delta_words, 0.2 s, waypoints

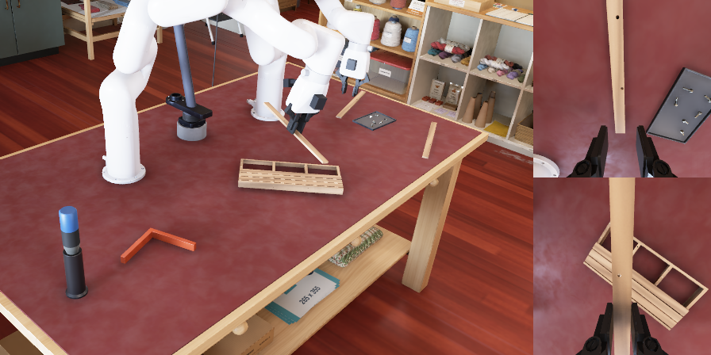R 141 715 1532, -25 97 3, 81 19 56, 20. L 381 818 2105, -6 99 -10, 89 1 -46, 34. Camera 915, 4 51 86, 100 -8 0

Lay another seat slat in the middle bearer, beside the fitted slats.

R left 1 down 30 away 13 tipnear 4 ccw 15 tipright 3 close 5 L right 10 down 26 away 31 tipaway 5 ccw 1 tipright 3
